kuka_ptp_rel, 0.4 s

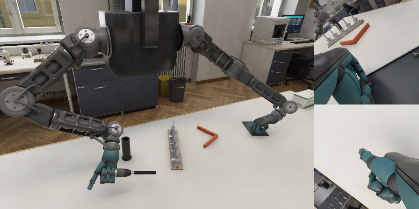R joints 37 59 -104 123 -32 -90 -71, 391 -291 123, 96 -23 18, 13 -21 -97, 0, tips 65 96 80, 22 33 65, 5 31 59, -12 31 63. L joints 6 56 -11 46 93 -101 -144, 280 587 5, -5 -13 -99, 30 94 -14, 1, tips 17 -35 106, 18 -59 108, 7 -43 74, -10 -41 66. Torso joints 414. Base. Camera 903 -335 685, -80 37 -46, 42 91 1

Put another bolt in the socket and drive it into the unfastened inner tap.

R: PTP_REL {A1 0.01, A2 0.13, A3 -0.02, A4 0.05, A5 -0.02, A6 0.06, A7 0.01}
L: PTP_REL {A1 0.99, A2 -0.88, A3 -0.74, A4 -1.51, A5 -0.98, A6 0.37, A7 -1.35}
L: GRIP(0.8)
L: SET_thumb({thumb_x -0.1, thumb_y 1.4, thumb_z 0.3})
